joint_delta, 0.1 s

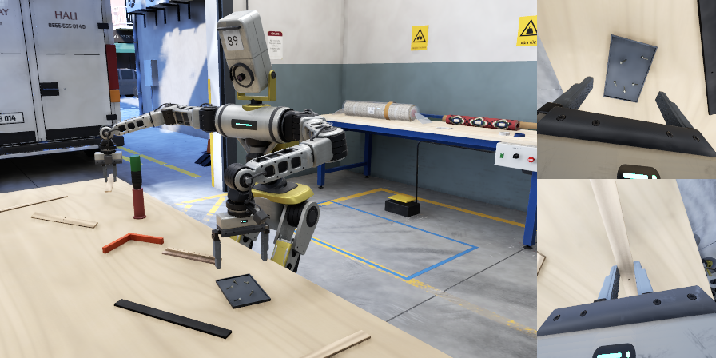R joints 89 105 -104 71 -85 76 -88, 212 -692 836, 1 -1 -100, -80 60 -1, 26. L joints 88 49 -99 71 92 -80 -98, 532 343 847, 0 0 -100, 87 -50 0, 110. Torso joints 361. Base. Camera 1305 1023 1306, -77 -59 -24, -61 79 -1

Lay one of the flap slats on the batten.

R490478540553480529595490
